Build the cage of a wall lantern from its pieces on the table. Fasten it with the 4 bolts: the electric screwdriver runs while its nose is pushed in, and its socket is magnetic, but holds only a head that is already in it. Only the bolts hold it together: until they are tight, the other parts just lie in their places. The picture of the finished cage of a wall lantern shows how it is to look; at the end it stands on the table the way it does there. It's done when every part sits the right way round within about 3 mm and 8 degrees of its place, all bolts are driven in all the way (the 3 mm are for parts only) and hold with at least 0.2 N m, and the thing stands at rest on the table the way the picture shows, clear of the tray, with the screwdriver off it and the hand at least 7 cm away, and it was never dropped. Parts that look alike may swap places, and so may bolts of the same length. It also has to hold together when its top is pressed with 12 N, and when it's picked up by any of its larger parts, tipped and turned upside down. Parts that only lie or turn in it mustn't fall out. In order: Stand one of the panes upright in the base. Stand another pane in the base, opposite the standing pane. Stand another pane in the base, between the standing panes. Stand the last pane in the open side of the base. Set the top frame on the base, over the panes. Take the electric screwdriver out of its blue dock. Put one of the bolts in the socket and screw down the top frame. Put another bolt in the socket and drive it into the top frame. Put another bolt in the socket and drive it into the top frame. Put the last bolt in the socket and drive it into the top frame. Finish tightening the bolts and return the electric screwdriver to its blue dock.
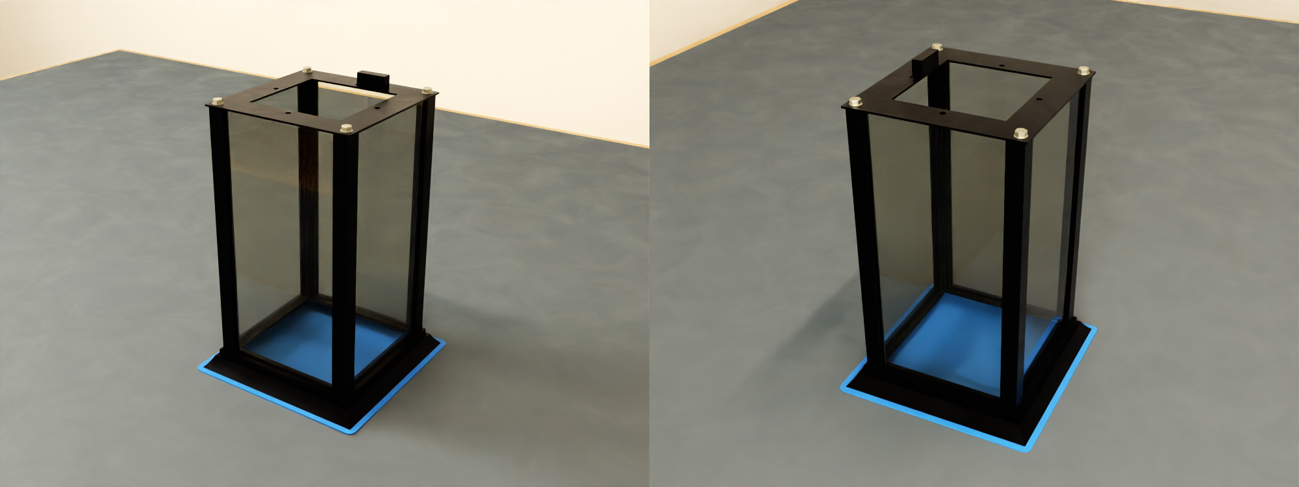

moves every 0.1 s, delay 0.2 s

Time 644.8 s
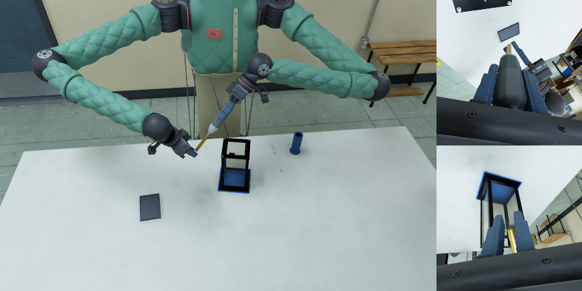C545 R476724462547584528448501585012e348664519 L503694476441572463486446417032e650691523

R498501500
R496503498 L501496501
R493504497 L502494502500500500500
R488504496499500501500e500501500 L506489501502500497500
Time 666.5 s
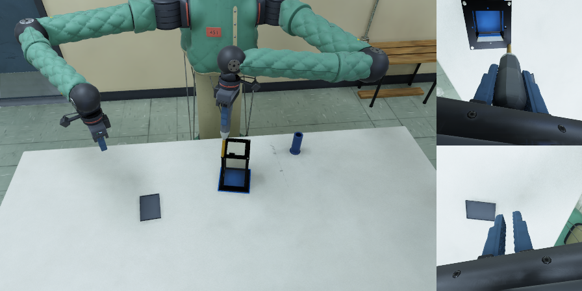C545 R398710457500600501448499585012e322654557 L507690467493598481467479408032e631657505

L498503491508500496500
L497503492508501496500
L499503494506501496500
L500503496504500497500
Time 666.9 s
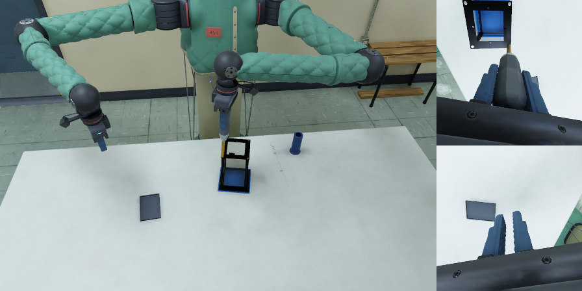C545 R397710456500600502448499585012e322654557 L506690463497600491467490406032e627656503

hold
L502503501501500499500
hold
hold
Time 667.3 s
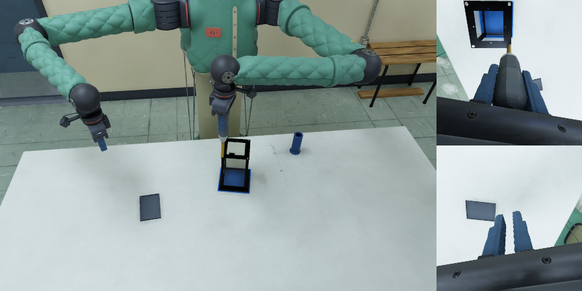C545 R398710456500600501448499585012e322654557 L505690462499600496467496406032e623656502

hold
hold
hold
hold
L502504501
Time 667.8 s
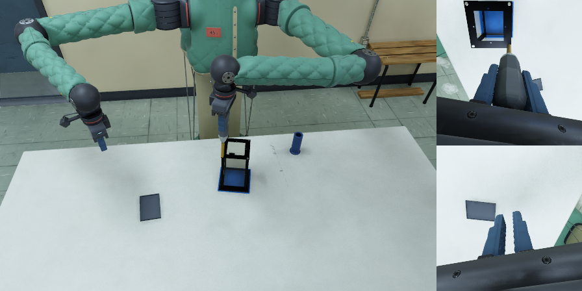C545 R398710456500600501448499585012e322654557 L505690462499600496467496406032e623656502

hold
hold
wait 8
Le494509497
hold
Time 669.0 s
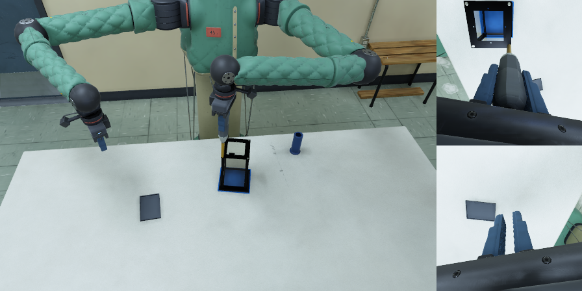C545 R398710456500600501448499585012e322654557 L505690461499600496467496406032e623656502

hold
hold
hold
hold
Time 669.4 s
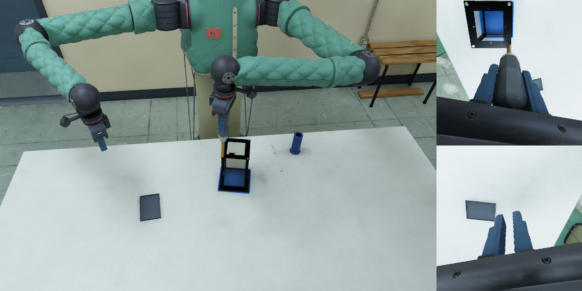C545 R398710456500600501448499585012e322654557 L505690461499600496467496406032e623657501

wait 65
L502503502
L502502502
L502500502
L501497501
L501495502
L502493503499500499500
L503490504498500500500
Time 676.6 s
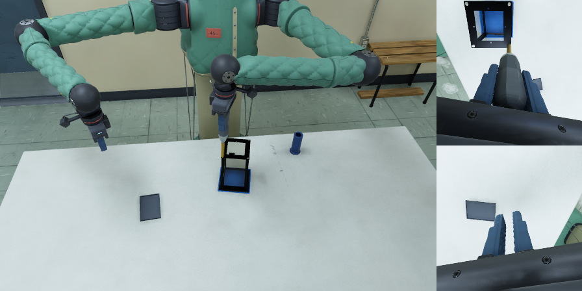C545 R398710456500600501448499585012e322654557 L505689461499600496467496406032e623657501

L504489509495500501500
L505492514492500501500
L505497515490500502500
L505502513491500503500
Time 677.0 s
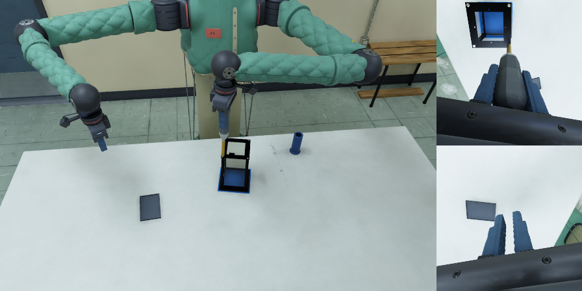C545 R398710456500600501448499585012e322654557 L506687463498600493467493406032e624655502

L504504509495500502500
L502502504
L501500502
hold
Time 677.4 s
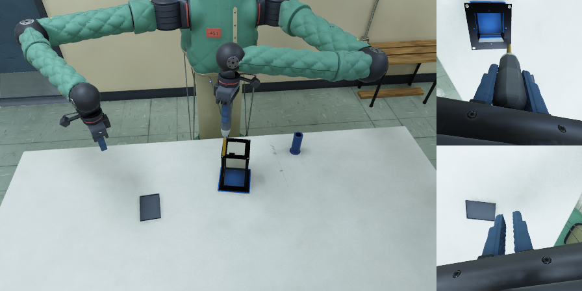C545 R398709457500600501448499585012e322654557 L508688468495598481467480408032e630656505

hold
L501497502
hold
hold
hold
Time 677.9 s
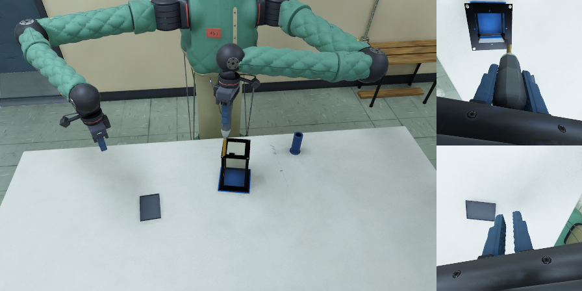C545 R398710456500600501448499585012e322654557 L508688468495598481467481407032e630656505

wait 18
L501499501499500501500
L501501501
L501502501499500501500
L501503501
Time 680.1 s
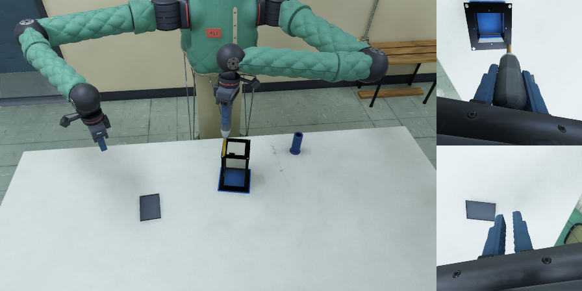C545 R398710456500600501448499585012e322654557 L508689468495598480467480408032e630657505

L500504501
L500504501
L500504500
L500504499
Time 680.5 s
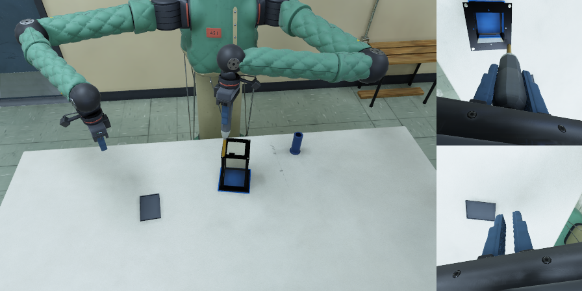C545 R398710457500600501448499585012e322654557 L508690468494598479468479408032e631657505

L500503499
L500503498
L501504497502500499500
L499503494505500498500
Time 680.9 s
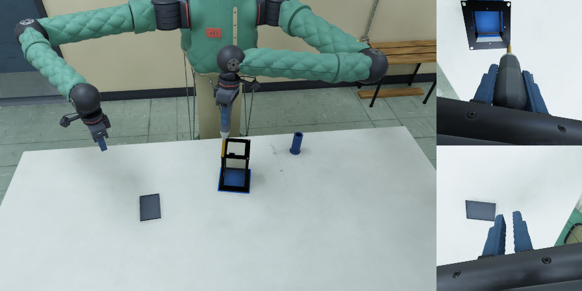C545 R398710457500600501448499585012e322654557 L507690467494598480468479408032e630658505

L499503491507500496500
L498503488506500496500
L499503492507500497500
L499502494505501497500
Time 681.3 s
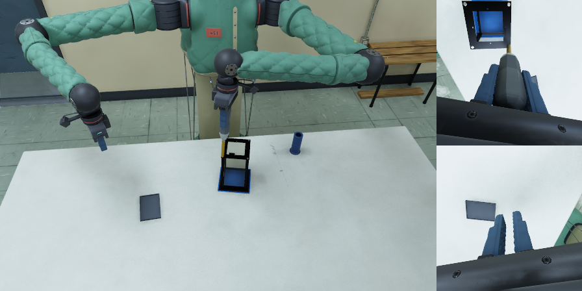C545 R398710456500600501448499585012e322654557 L506690464496599488467488406032e627657503

L500502497503500498500
hold
hold
L502502501500500499500
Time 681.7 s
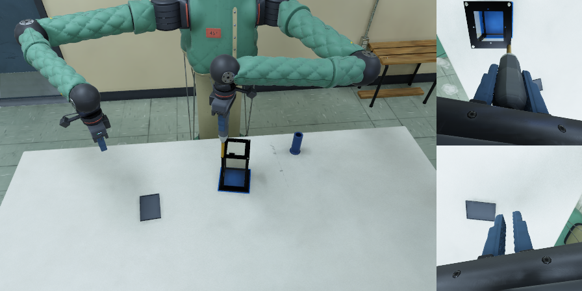C545 R398710456500600501448499585012e322654557 L505690462499600496467496406032e623657501

hold
hold
hold
hold
